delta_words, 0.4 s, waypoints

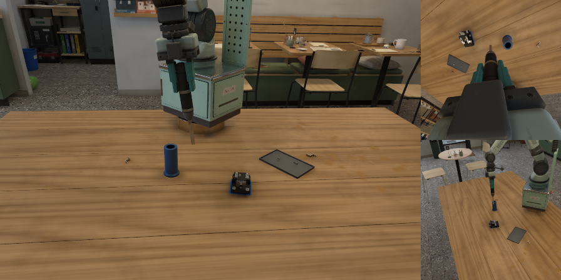R -61 232 755, 14 99 -2, -98 15 12, 31. Camera 508, 1 45 89, 100 -3 0

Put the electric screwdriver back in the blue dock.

R left 42 down 8 away 18 tipaway 2 cw 2 tipleft 8 close 31
